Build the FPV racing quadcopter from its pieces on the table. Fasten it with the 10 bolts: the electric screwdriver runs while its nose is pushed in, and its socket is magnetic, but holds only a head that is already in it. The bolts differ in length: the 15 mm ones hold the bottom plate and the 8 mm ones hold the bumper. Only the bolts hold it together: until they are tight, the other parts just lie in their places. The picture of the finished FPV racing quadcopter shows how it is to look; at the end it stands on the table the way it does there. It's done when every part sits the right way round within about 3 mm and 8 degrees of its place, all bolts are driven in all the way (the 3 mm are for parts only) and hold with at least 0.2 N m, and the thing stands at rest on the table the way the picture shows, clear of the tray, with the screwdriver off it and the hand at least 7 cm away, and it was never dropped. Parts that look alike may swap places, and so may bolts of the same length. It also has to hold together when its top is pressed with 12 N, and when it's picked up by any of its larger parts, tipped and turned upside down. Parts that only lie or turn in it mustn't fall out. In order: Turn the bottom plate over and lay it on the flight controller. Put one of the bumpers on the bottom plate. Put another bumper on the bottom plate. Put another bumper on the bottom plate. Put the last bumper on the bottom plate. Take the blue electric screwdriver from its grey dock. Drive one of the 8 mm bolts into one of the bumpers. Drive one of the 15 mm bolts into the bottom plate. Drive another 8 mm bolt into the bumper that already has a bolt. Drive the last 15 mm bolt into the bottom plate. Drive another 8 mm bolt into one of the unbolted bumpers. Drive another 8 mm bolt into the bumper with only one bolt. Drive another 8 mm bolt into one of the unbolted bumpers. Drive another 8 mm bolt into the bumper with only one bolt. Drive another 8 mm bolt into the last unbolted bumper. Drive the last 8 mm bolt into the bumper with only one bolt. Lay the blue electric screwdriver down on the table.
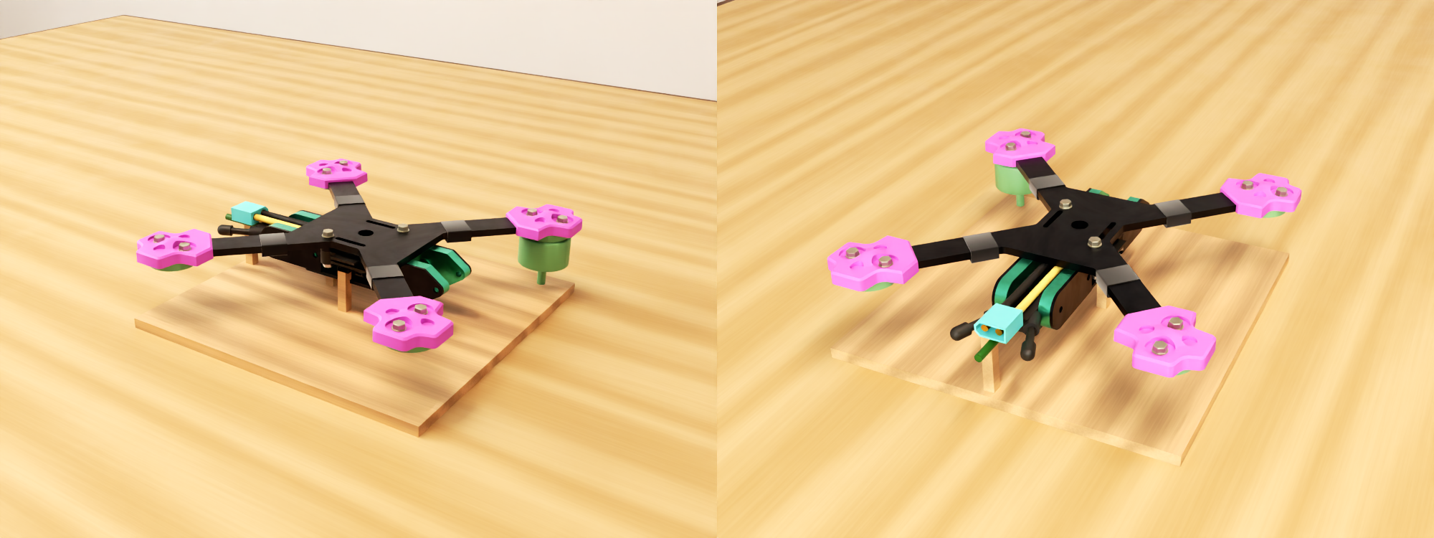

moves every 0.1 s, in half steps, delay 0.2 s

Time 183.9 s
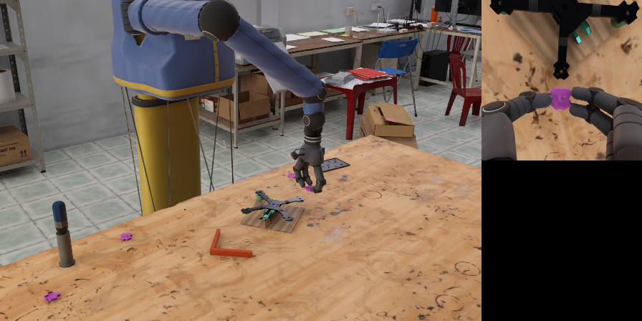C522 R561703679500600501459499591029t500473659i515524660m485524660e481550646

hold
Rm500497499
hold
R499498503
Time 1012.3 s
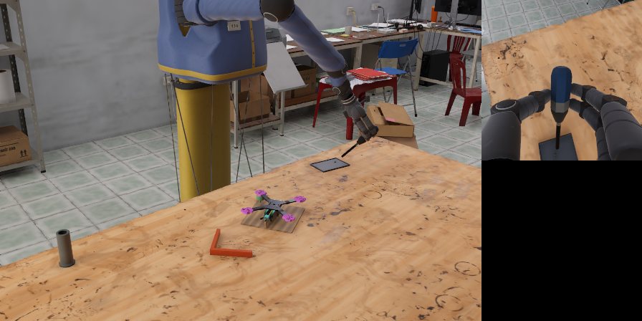C522 R640691794551585511522499403028t500472676i515522678m485522678e531546730

R494502501
hold
hold
hold
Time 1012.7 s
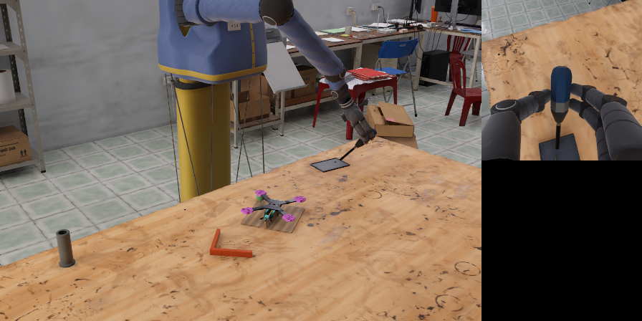C522 R638693793552585512523500403028t500472676i515522678m485522678e531548729

hold
hold
hold
hold
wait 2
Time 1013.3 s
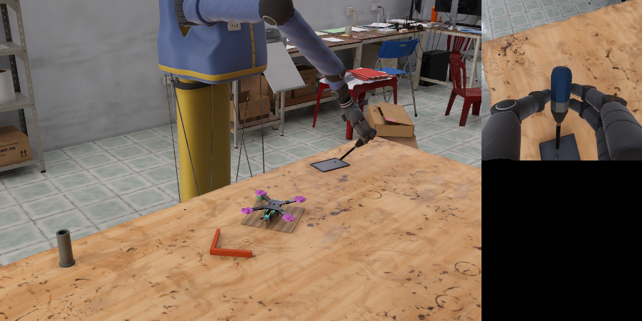C522 R638693793552585512523500403028t500472676i515522678m485522678e531548729

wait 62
R499496503499500503500
R497500504498498505500
R495502503497498508500
R489506501
R487506502499500503500
R487504502
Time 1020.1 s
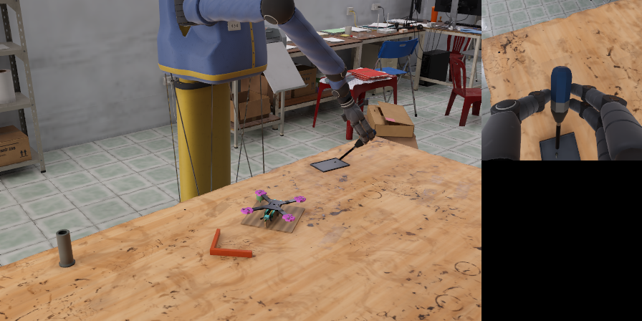C522 R637694793548587511523500403028t500472676i515522678m485522678e532547730

R491500500
R491498500
R492498502
R494498501
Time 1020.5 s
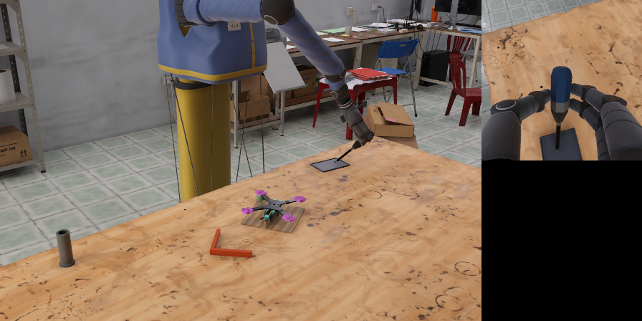C522 R635696793548587511523500403028t500472676i515522678m485522678e531547729

R496500500
R496502500
R496502502
hold
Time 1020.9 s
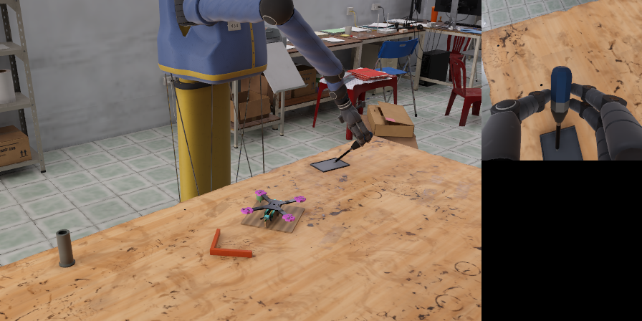C522 R634696793548587511524500403028t500472676i515522678m485522678e531548729

hold
Rm500482493
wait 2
R499498503
R494498501
R489498501
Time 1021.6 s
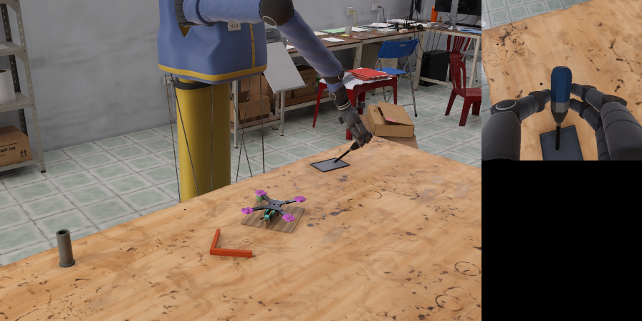C522 R634697793548587511524500403028t500472676i515522678m485522678e531548729

R483498497
R479498497
R476500496499500503500
R476500496
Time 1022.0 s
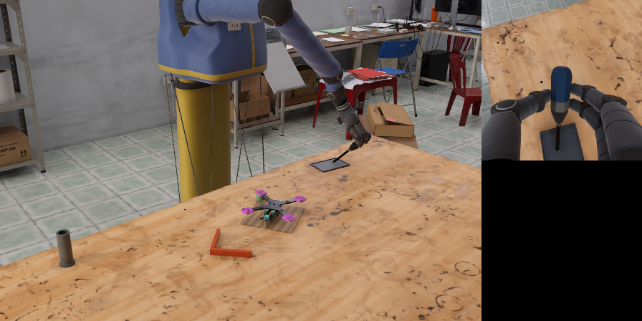C522 R631697792548587511523500403028t500472676i515522678m485522678e529548727

R477500493
R477498493
R475498494
R474498497501500502500
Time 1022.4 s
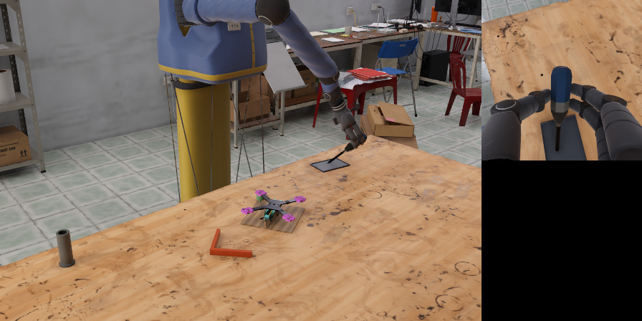C522 R626698790547588511523500403028t500472676i515522678m485522678e526547725

R474498497
R474498497
R472498498498500501500
R472498498
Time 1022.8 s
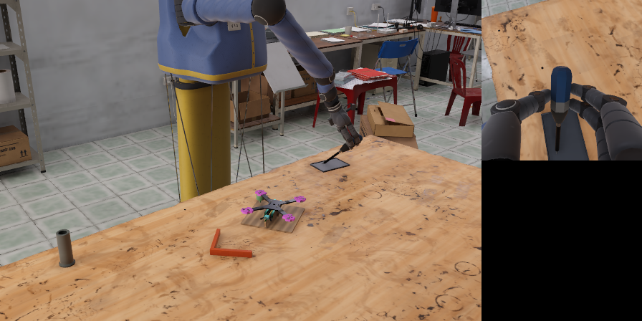C522 R621698789546588511523500403028t500472676i515522678m485522678e522547723

R474496497
R476496496
R478498495501500502500
R480500496
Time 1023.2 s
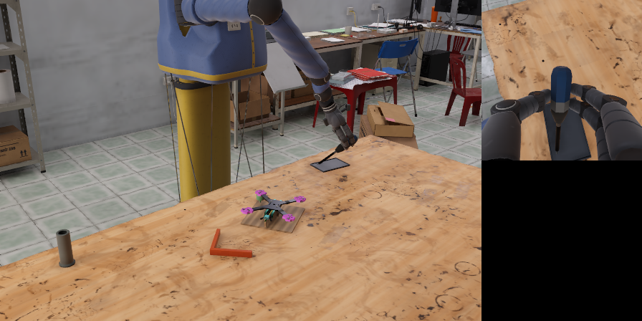C522 R615698788546588511523500403028t500472676i515522678m485522678e519546721

R484498499
R488496499
R492496502
R495496503498500501500
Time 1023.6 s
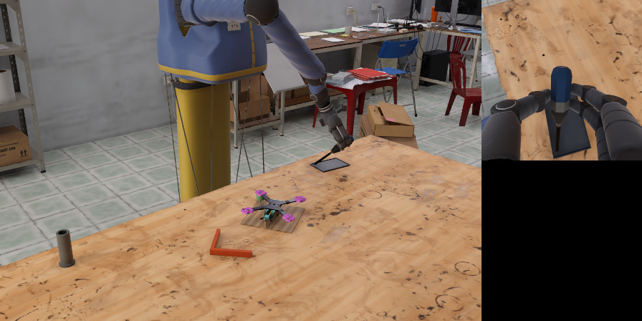C522 R611698787545589511523500403028t500472676i515522678m485522678e517546720

R496498502499500503500
R499500503498500505500
R502504504498500505500
R504508505497500508500
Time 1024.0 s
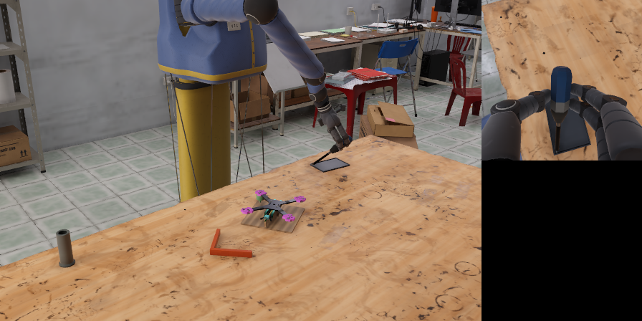C522 R611699787543590510523500403028t500472676i515522678m485522678e518545720

R504510505497500512500
R505510506495500513500
R504510505494500512500
R504506503497500508500
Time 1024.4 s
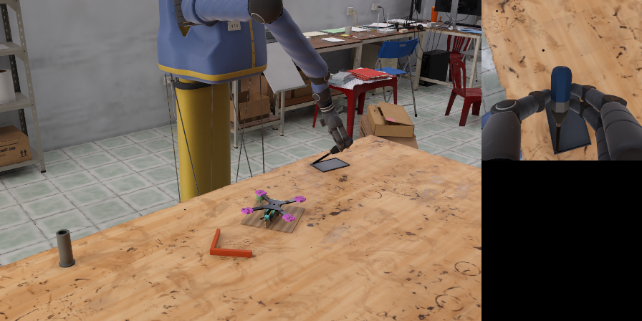C522 R612701787537592509523500403028t500472676i515522678m485522678e524545724

R505498502498500505500
R507492501
R511486504
R514482506
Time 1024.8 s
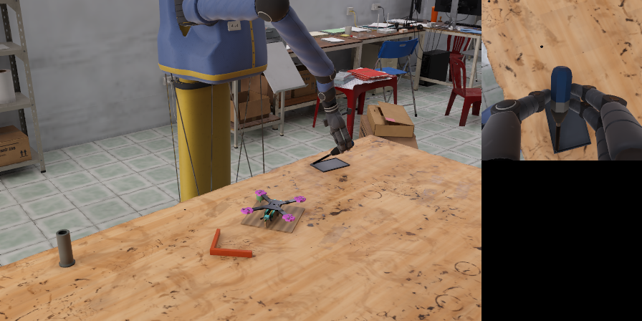C522 R613702787532594507523500403028t500472676i515522678m485522678e527544727

R518480505
R522482500
R525486497
R522492496e510498506
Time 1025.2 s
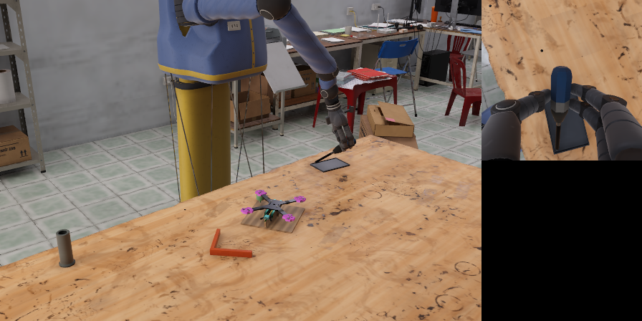C522 R616699788533594507523499403028t500472676i515522678m485522678e529542728

R513494498
hold
hold
hold
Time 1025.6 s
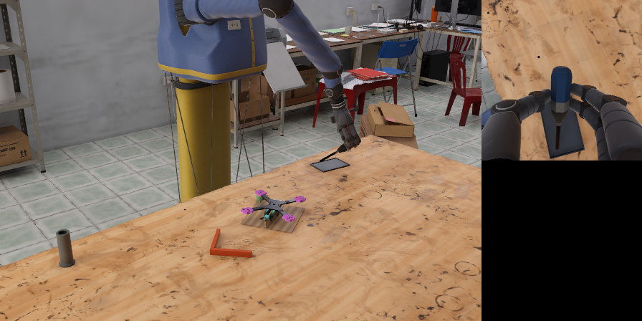C522 R620698787532594507523499403028t500472676i515522678m485522678e530541730

hold
hold
hold
hold
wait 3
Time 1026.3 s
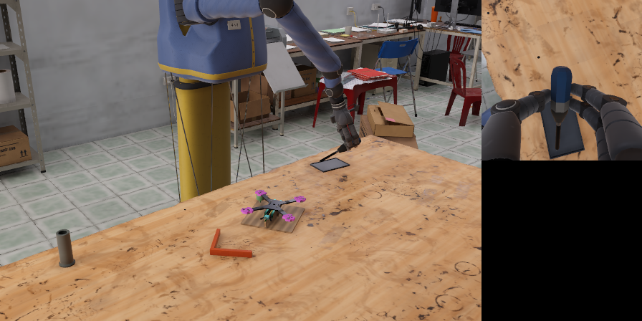C522 R620698787533594507523499403028t500472676i515522678m485522678e530541729

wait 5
Rm500482494
hold
hold
hold
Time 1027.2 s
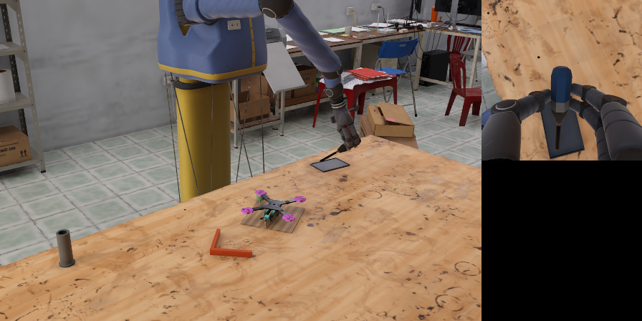C522 R620698787533594507523499403028t500472676i515522678m485523678e530541729

hold
hold
hold
hold
Rm500481493
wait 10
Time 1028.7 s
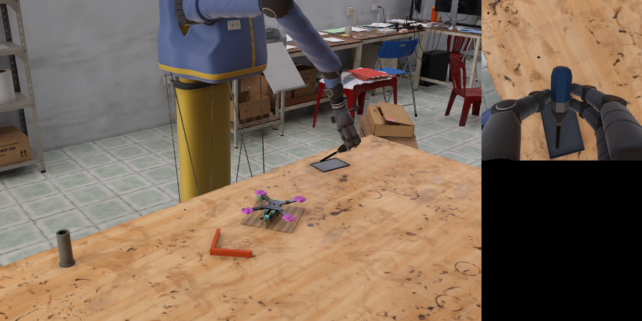C522 R620698787533594507523499403028t500472676i515522678m485522678e530541729

hold
hold
hold
hold
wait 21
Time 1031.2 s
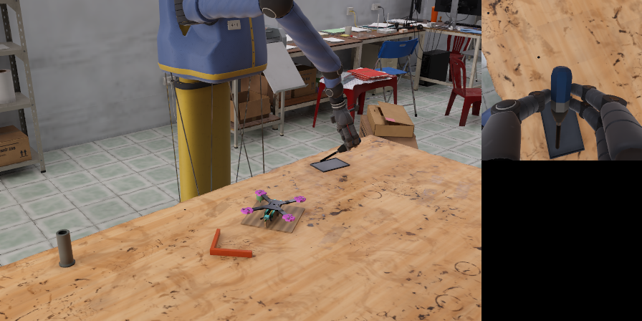C522 R620698787533594507523499403028t500472676i515522678m485522678e530541729

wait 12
R498490501
R498478501
R495468494
R487468482501502502500
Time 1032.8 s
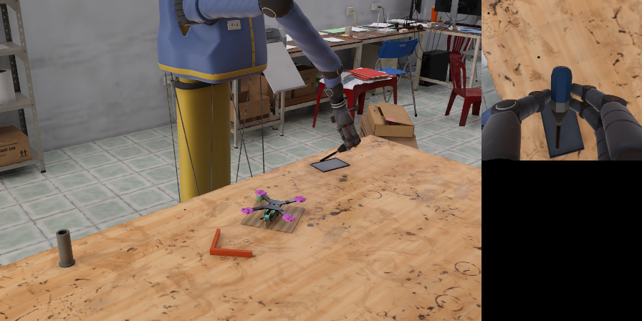C522 R619697786533594507523499403028t500472676i515522678m485522678e530540729

R482474476501510502500e470494479
R484482481500520500500e467520474
R487486482500534500500e473532475
R486486476500548500500
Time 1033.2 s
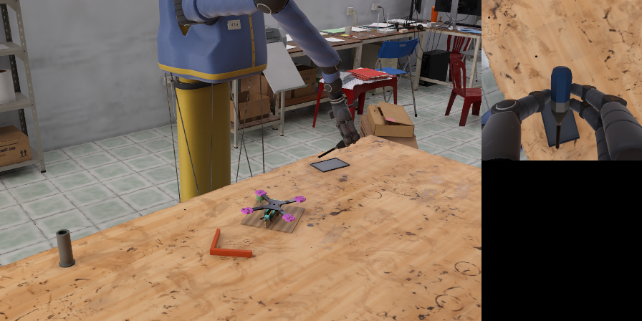C522 R616692782533594505516500401028t500472676i515522678m485522678e524539725

R482482471498560501500
R476482469498570501500
R476480465498576501500
R475480461498578501500e517500512
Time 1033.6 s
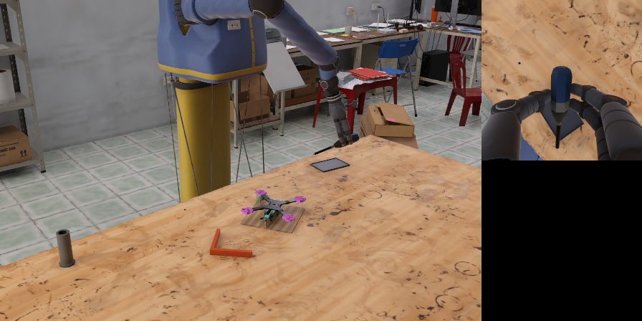C522 R613689775532594491475500403028t500472676i515522678m485522678e522541723

R475482461498578501500
R476482460498578501500e526500516
R478484459499580503500
R476484460499580503500
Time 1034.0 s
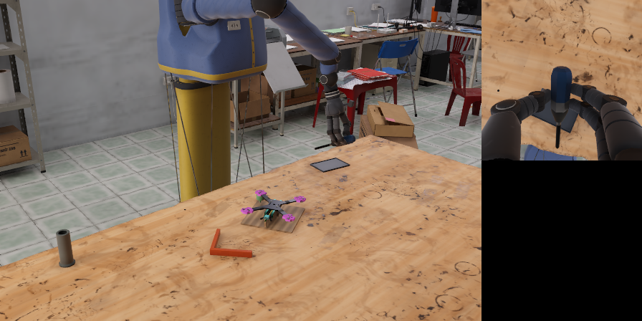C522 R606686764520594474422500438028t500472676i515522678m485522678e525541725

R475486461498578501500e520508515
R476484458498578501500e523490520
R477482458499578503500
R478480459499578503500e514500511
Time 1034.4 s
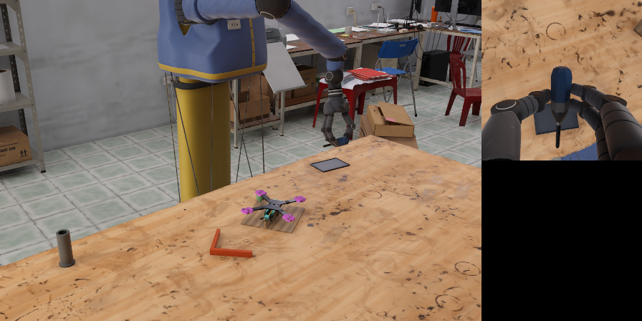C522 R601684756505595468401499483028t500472676i515522678m485522678e528541728

R477484458498580501500e511498510
R477482458498580501500e517476516
R477482458499578503500e514472515
R480480459498576501500e509474514
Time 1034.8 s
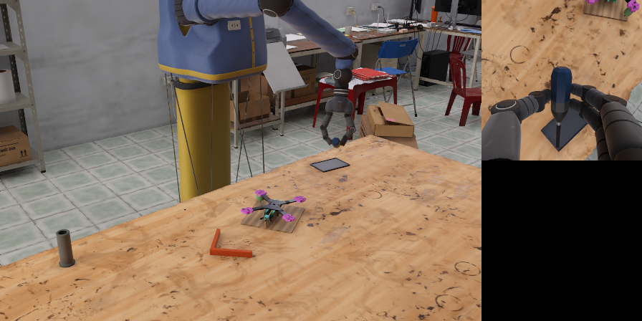C522 R595680746483594471411498546028t500472676i515522678m485522678e530539730

R477486458498578501500e494498496
R476482454500578500500e485500487
R473484453500578500500e480498485
R473484453500576500500
